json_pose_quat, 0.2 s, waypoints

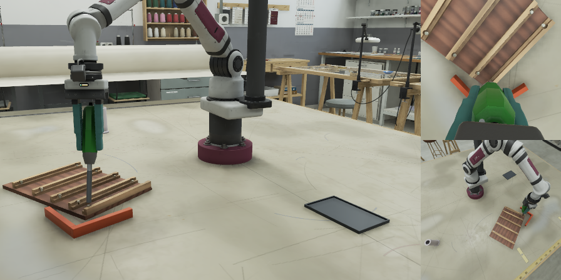R 440 205 145, 4 9 -100, -91 42 0, 29. Camera 574 1058 379, -43 -87 -26, -90 44 0
{"arm": {"position": [0.440, 0.205, 0.145], "rotation": [0.040, -0.538, 0.842, 0.025], "gripper": 0.029}}

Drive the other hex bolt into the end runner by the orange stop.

{"arm": {"position": [0.441, 0.209, 0.142], "rotation": [0.041, -0.538, 0.842, 0.026], "gripper": 0.000}}
